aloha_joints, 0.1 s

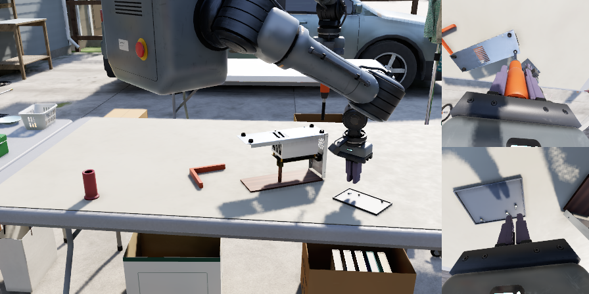R joints 56 27 -74 71 -72 -31 116, 540 -170 60, 12 2 -99, -13 99 0, 10. L joints 115 -6 -122 69 -67 36 27, 550 -25 353, 0 0 -100, 67 -74 0, 35. Torso joints 486. Base. Camera -522 -924 642, 55 75 -36, 80 -60 -2
[2.015, -0.097, -2.123, 1.196, -1.169, 0.621, 0.463, 0.37, 0.979, 0.471, -1.288, 1.237, -1.252, -0.539, 2.023, 0.10, 0.486, 0.000, 0.000, 0.000]

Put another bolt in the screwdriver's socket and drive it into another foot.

[2.018, -0.099, -2.124, 1.192, -1.171, 0.626, 0.461, 0.26, 0.972, 0.440, -1.310, 1.174, -1.210, -0.542, 2.090, 0.10, 0.485, 0.000, 0.000, 0.000]
